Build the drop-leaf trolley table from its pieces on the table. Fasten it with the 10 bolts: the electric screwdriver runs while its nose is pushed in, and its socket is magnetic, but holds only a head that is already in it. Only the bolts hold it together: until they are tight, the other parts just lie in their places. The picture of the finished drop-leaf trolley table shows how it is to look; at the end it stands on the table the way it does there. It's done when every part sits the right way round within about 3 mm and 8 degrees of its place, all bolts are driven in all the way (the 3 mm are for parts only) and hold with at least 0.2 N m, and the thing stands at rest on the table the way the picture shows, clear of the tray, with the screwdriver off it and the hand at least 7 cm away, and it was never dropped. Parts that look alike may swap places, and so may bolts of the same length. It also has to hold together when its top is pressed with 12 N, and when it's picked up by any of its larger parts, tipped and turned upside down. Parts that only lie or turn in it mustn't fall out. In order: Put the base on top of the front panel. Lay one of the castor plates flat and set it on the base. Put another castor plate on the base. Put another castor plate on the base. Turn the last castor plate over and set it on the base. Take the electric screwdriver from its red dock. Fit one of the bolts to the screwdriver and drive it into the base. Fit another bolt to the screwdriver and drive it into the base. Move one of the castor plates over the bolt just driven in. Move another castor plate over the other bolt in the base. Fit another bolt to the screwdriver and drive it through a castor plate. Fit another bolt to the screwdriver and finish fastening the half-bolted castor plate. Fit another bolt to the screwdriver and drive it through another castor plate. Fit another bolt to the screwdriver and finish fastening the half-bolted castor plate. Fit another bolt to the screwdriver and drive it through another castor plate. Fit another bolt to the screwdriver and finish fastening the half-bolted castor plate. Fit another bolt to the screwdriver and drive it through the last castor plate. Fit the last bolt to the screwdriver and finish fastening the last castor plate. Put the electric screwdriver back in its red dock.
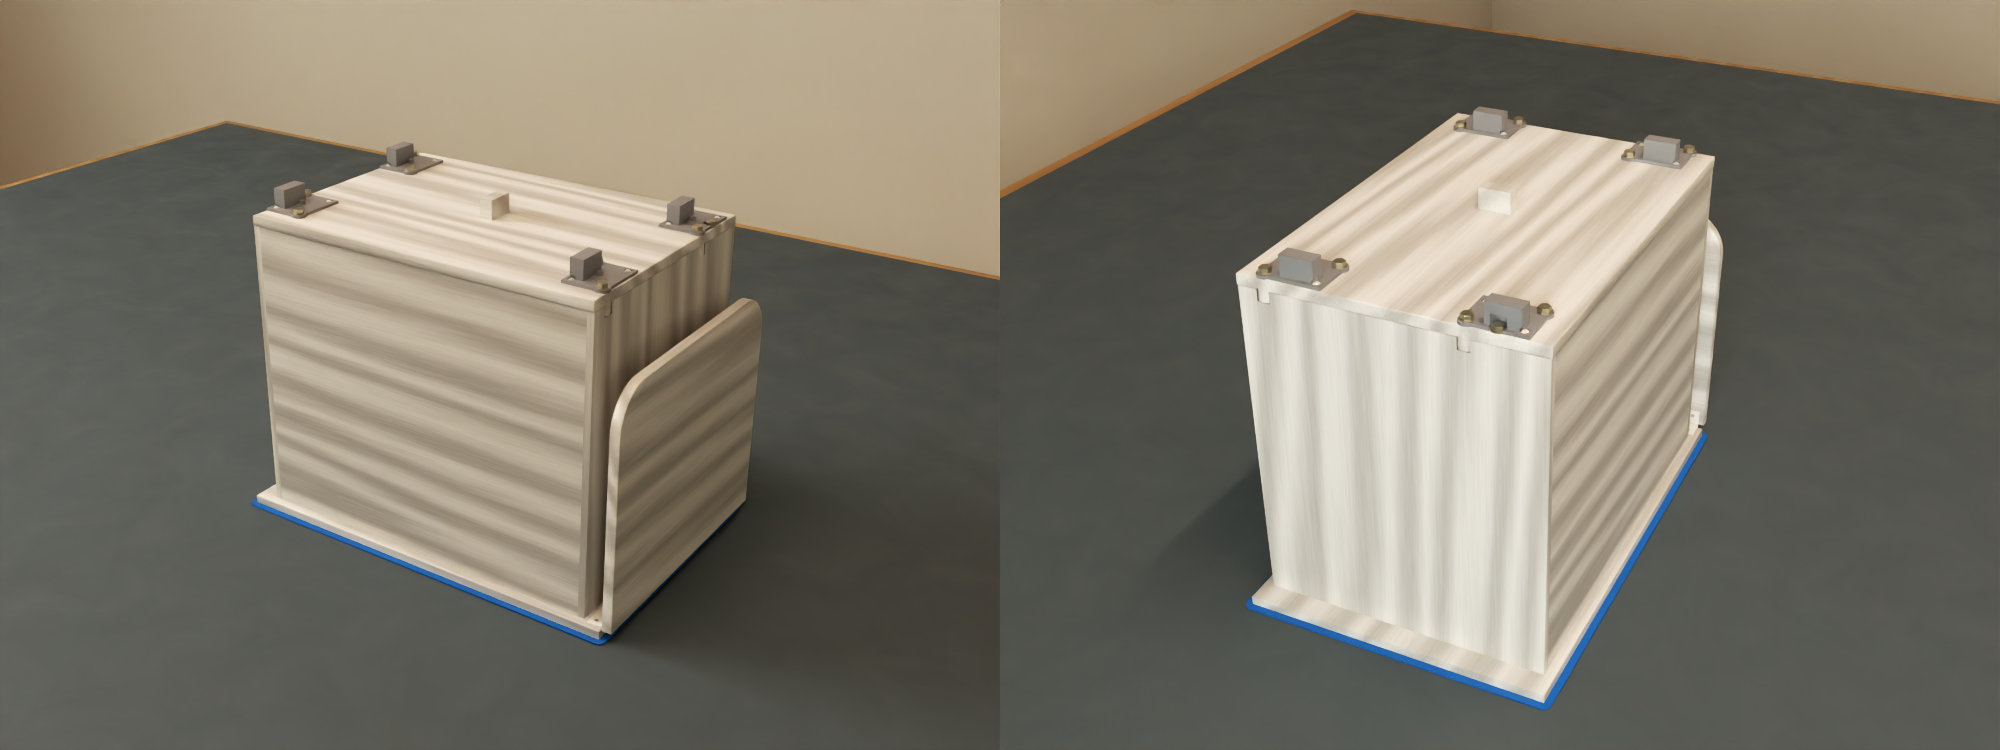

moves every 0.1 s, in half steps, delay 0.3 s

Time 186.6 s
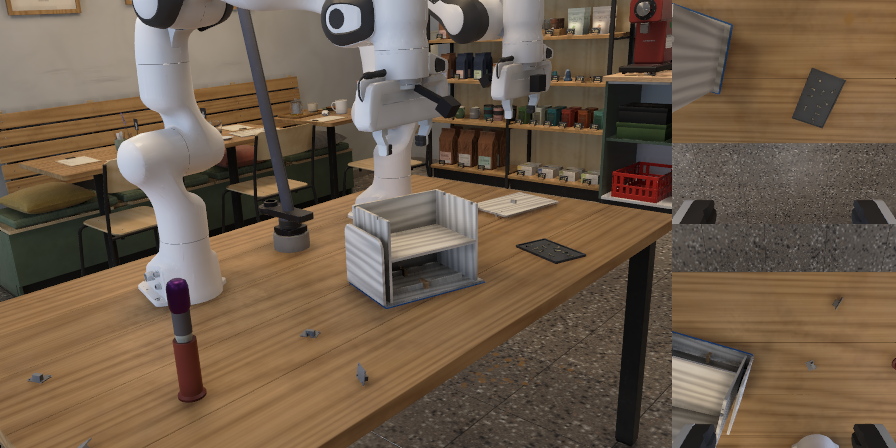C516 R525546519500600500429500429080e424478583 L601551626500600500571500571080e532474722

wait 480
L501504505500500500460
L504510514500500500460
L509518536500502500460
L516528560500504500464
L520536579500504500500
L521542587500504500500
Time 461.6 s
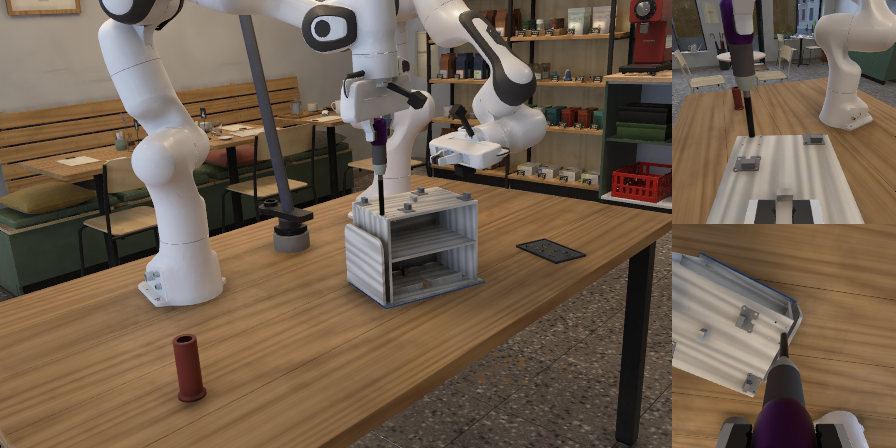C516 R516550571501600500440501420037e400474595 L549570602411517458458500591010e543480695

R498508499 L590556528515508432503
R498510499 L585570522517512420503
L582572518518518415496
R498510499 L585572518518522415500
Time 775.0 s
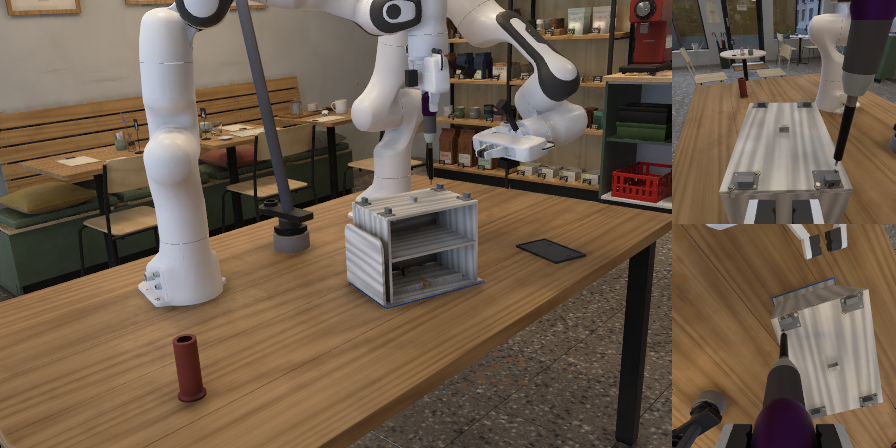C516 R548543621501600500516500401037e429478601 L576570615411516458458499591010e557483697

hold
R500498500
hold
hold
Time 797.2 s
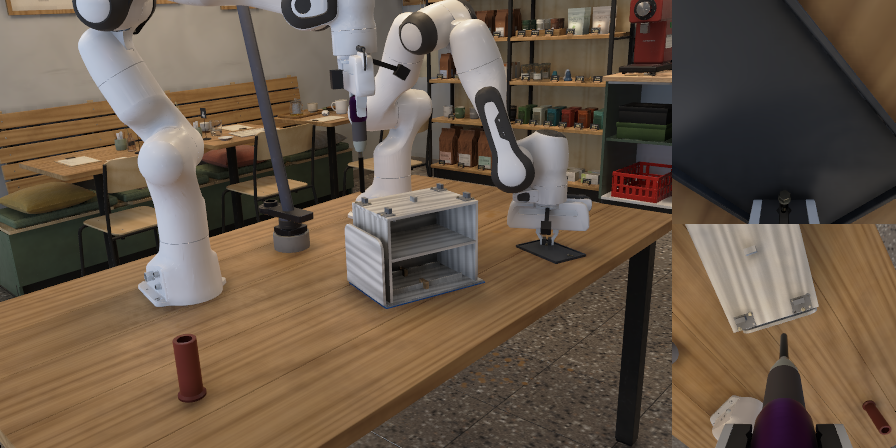C516 R507538579502600500516500401037e387476593 L626638647501600502406500533005e561498673

L500500500500500500495
hold
hold
hold
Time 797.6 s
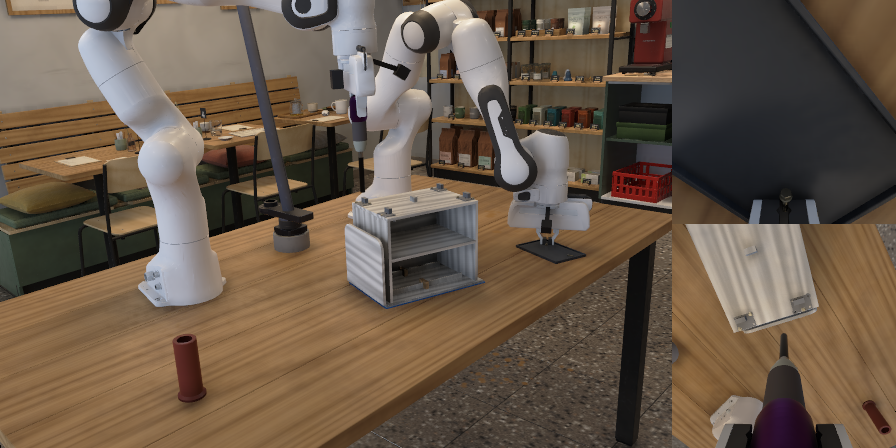C516 R507538579501600500516500401037e387476593 L626638648500600500405500533005e562498674

hold
hold
hold
hold
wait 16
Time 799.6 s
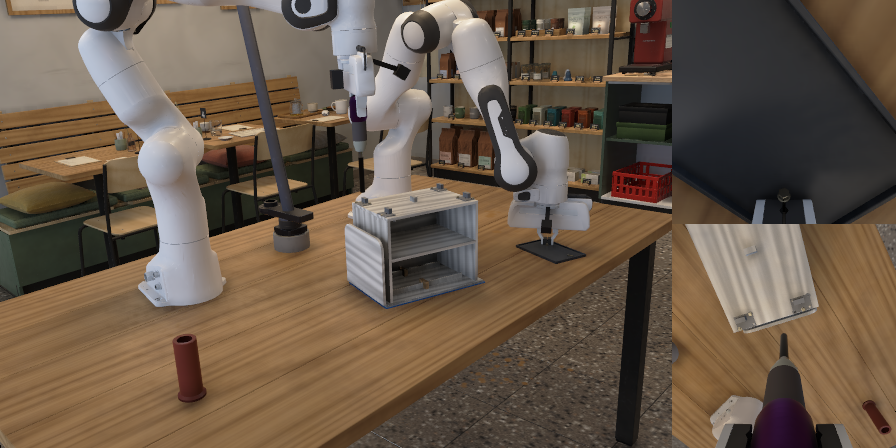C516 R507538579501600500516500401037e387476593 L626638648500600500405500533002e562498674

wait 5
R502496501 L500496500
R510492506 L500484500
R522484513 L498466499499500502500
R540472523500502500500 L495440497498500503500
R555460533 L485420494498504508500
R570456543500504500500 L466412482493510517500
R577454546500504500500 L447416471487516525500
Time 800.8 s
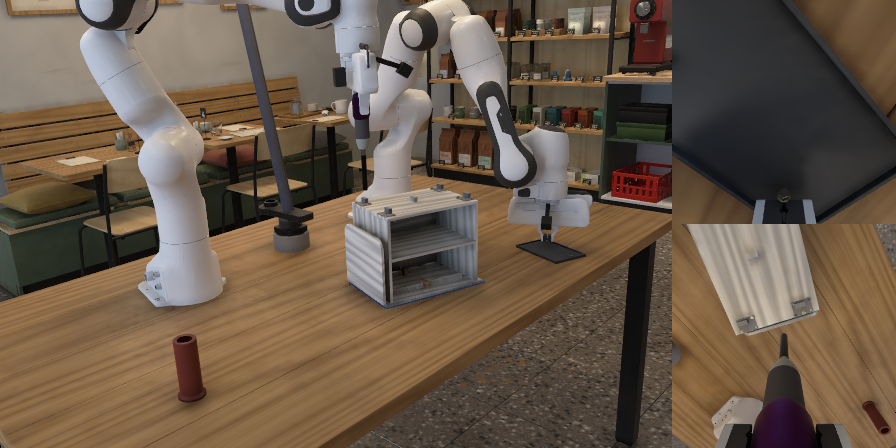C516 R510537580501600500516500401037e389476593 L626635648500600500406500533002e560496676

R577452543500504500500 L429426458482522534500
R568452538500504500500 L419436452478524538500
R555462533 L415444447474526540500
R539478525500502500500 L415444447469524540500
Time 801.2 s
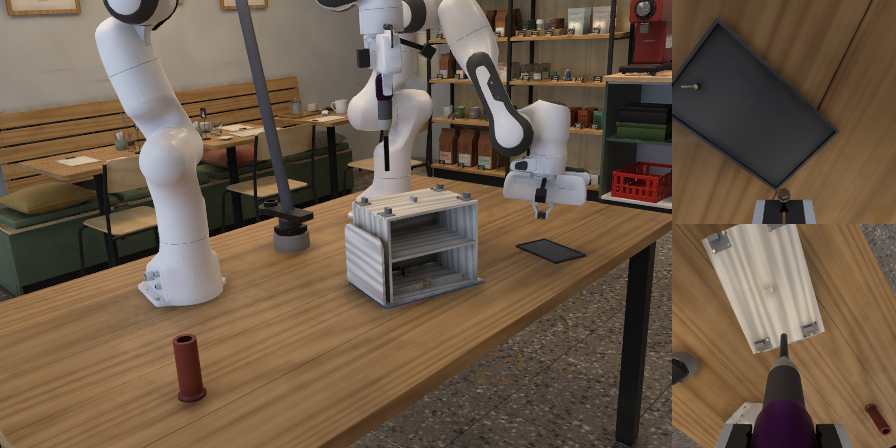C516 R523528588501600500513500401037e402474594 L620618644489599495408492539002e554485689

R521498512 L415442447468524539500
R507510504 L418438449466522538500
L418440447466522538500
R500502500 L416440446463520539500
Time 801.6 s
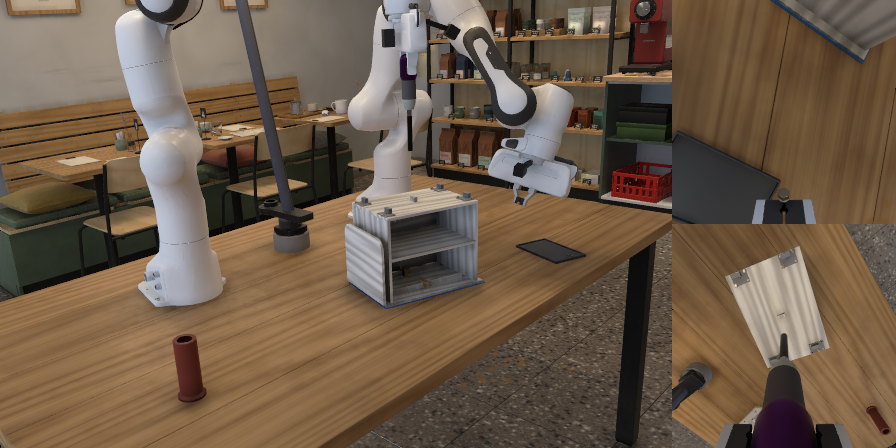C516 R535520595501600500511500401037e415475596 L602605634461590482421478558002e551481698

L412438448462518538500
L413436451460516537500
L418440449458516536500
L422446447459514534500
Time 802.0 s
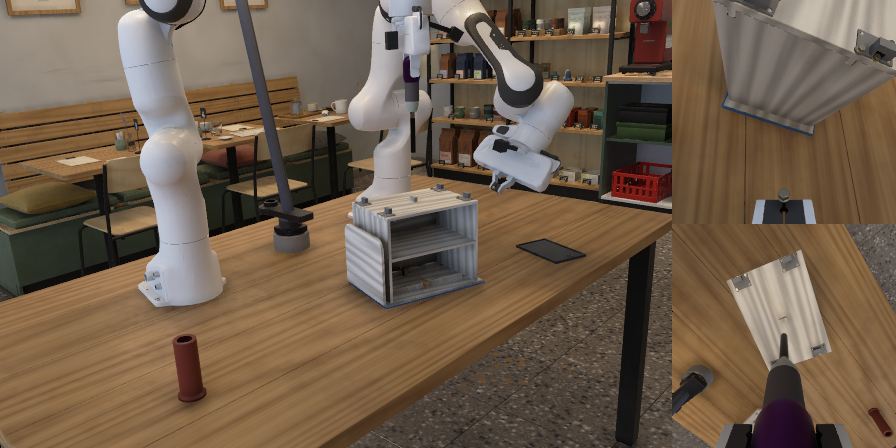C516 R536522596501600500510500401037e416475596 L584593623436571471439476575002e549479701

L418448449460510532500
L413450451462506529500
L408460451469504526500
L409474449477504519500
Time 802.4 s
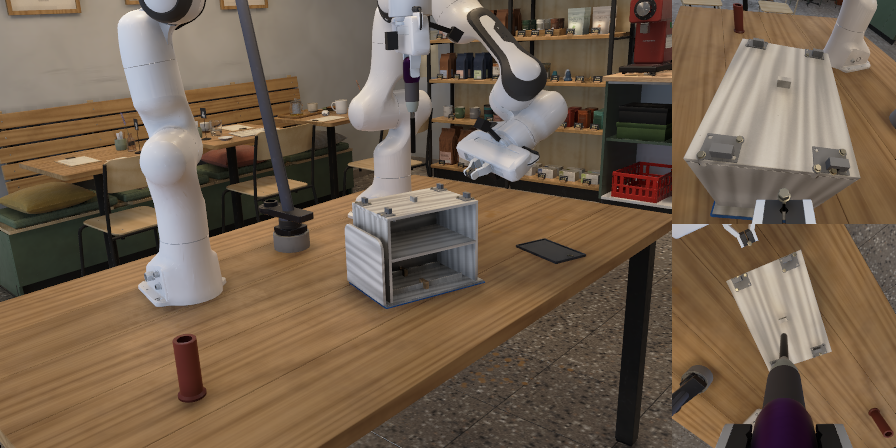C516 R536522596501600500510500401037e416475596 L567580612418543462453486587002e549479700

L415490452487502511500
L425500458494500506500
L445504472
L464504486
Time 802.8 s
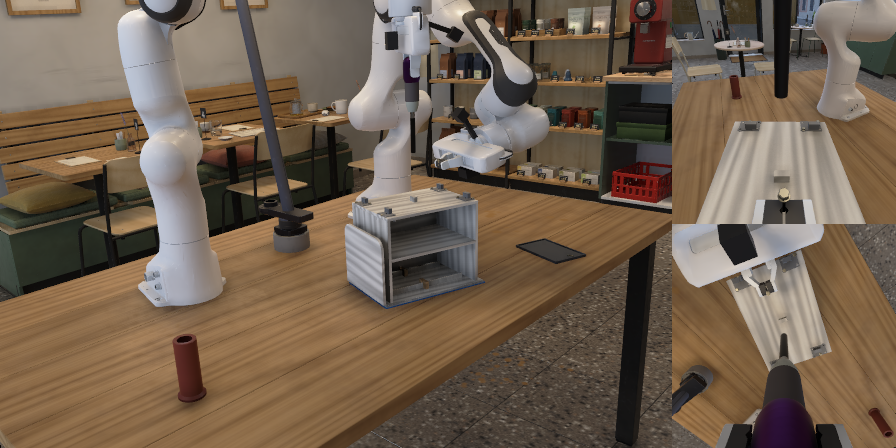C516 R536522596501600500510500401037e416475596 L548572602411519459458498591002e547480697

L485502494
hold
L500500500
L500500500
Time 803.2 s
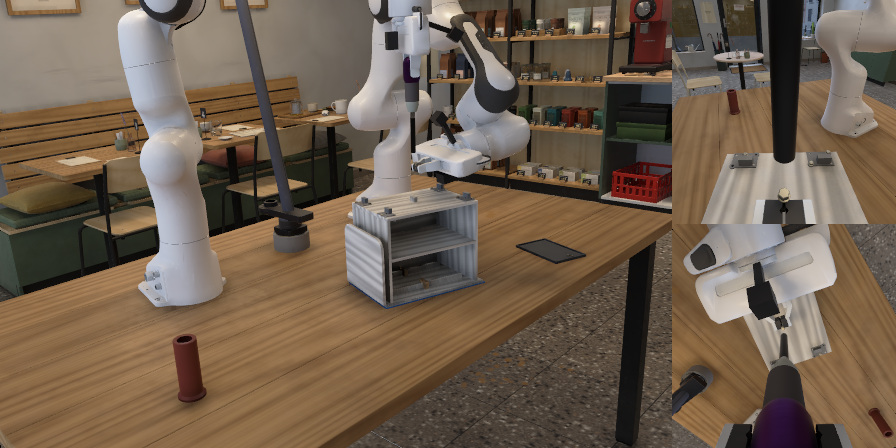C516 R536522596501600500510500401037e416475596 L536572596410516459458499591002e544480695

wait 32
R500504500
R500512500
R499520502
R497522501
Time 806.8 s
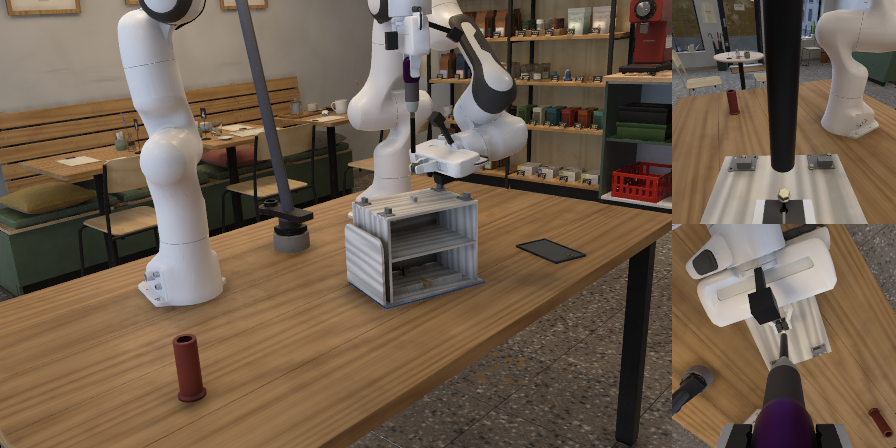C516 R536522596501600500510500401037e416475596 L535572596410516459458499591002e544480695

R497518501
R500510500
R502504501
R502504501
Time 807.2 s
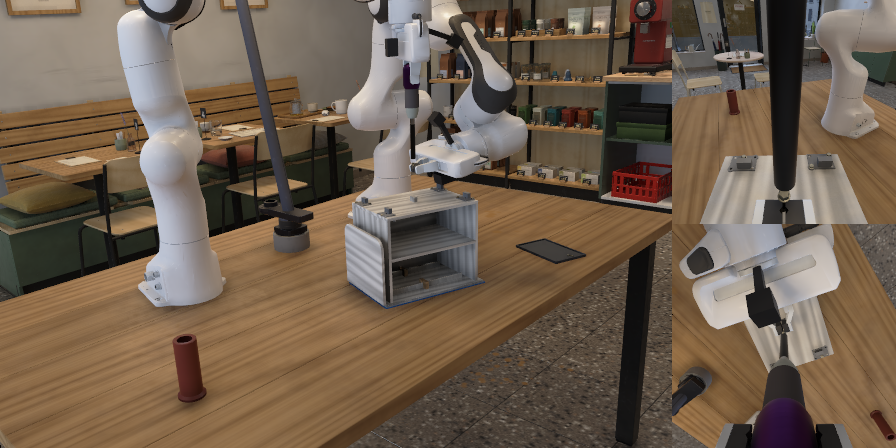C516 R536526596501600500510500401037e415475596 L535572596410516459458499591002e544480695

R500504500
L500498500
R500500500
hold
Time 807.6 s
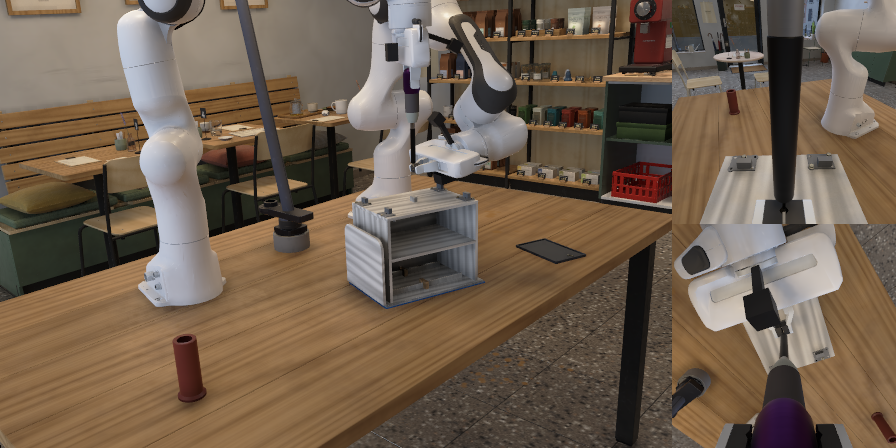C516 R536528596501600500510500401037e415475596 L535572596410516459458499591002e544480695

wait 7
L500500500500500500514
L500500500500500500508
hold
hold
hold
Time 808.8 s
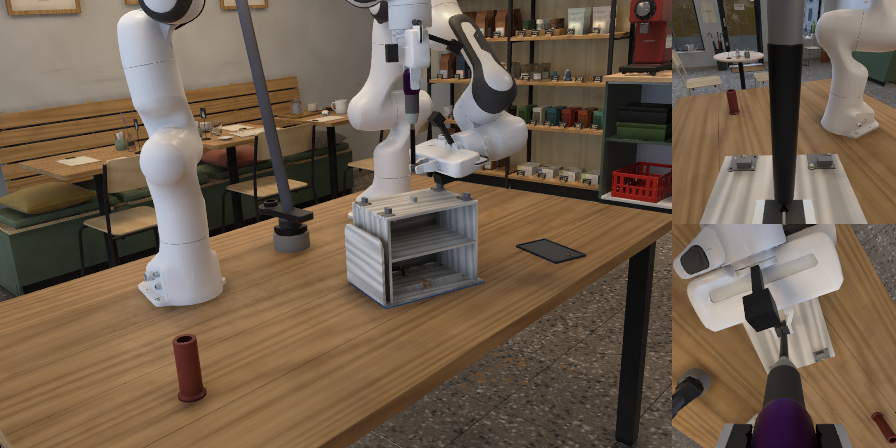C516 R536528596501600500510500401037e415475596 L535572596410516459458499591002e544480695

L500500500500500500497
L502500501
L510498506500500500506
R501498498 L522496513
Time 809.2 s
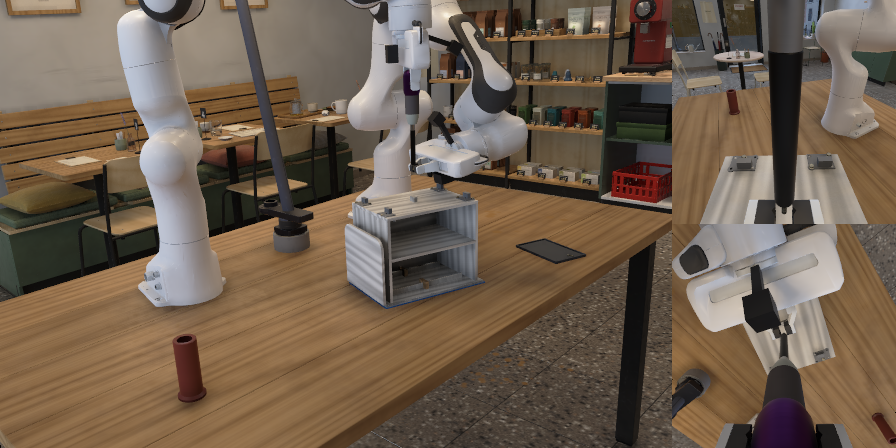C516 R536528596501600500510500401037e415475596 L535572596410516459458499591004e544480695

R497496494500500500500 L538494518
R494494487 L547492519
R484500472 L539492516
R475508452 L525494513
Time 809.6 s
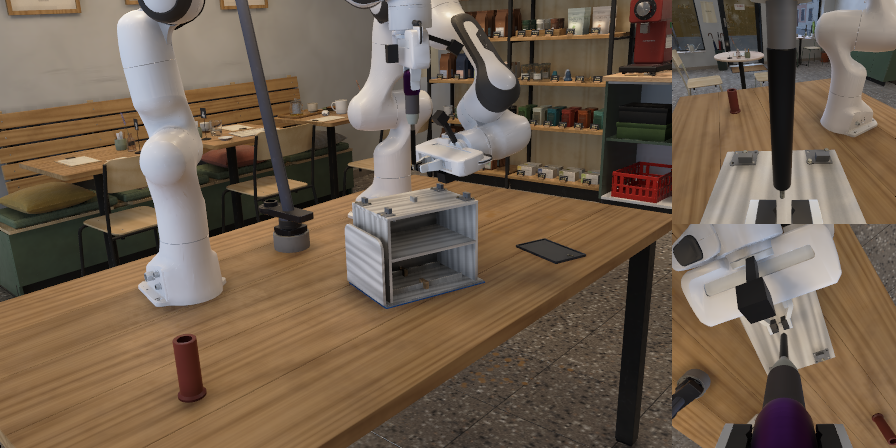C516 R536528596501600500510500401037e415475596 L539572598410516459458499591009e544480695

R464514432 L510498506
R457518419
R456524421
R462530431 L500500500
